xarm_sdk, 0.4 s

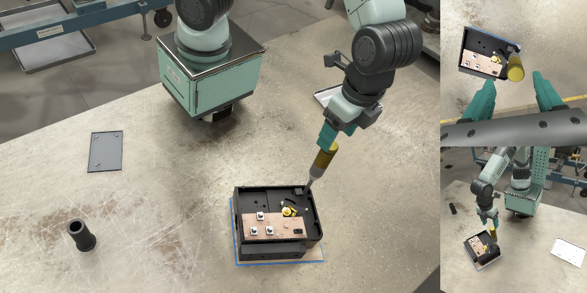R 473 -16 320, -1 5 -100, 0 100 5, 60. Camera 662 -489 829, -46 40 -80, 57 82 8
arm.set_servo_cartesian([473.2, -15.8, 320.5, 177.3, -0.6, -180.0])
arm.set_gripper_position(544)

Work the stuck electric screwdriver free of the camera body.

arm.set_servo_cartesian([472.7, -12.5, 300.1, 177.8, -0.5, -180.0])
